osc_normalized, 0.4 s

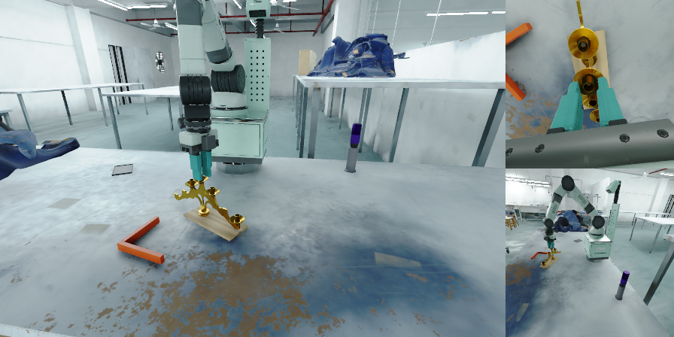R 432 -6 141, 1 0 -100, -88 47 0, 24. Camera 1032 231 401, -92 -14 -36, -15 99 0

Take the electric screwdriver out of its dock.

[-0.073, 0.072, 0.212, 0.000, 0.000, 0.000, -0.31]
